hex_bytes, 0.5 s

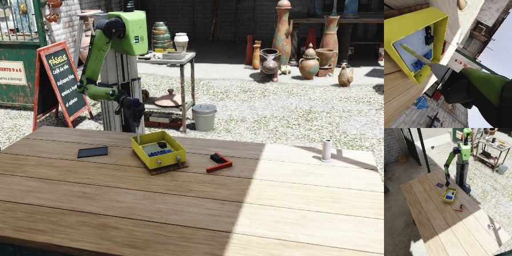R -284 620 1725, 2 14 -99, 99 14 5, 0, tips 37 65 102, 19 35 72, 6 34 71, -9 30 67. Base. Camera 1590, -1 37 93, 100 3 0

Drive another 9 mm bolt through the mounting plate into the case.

8537FC8137DB7F2805FFF8008008008008008007F180C800800800800800800800
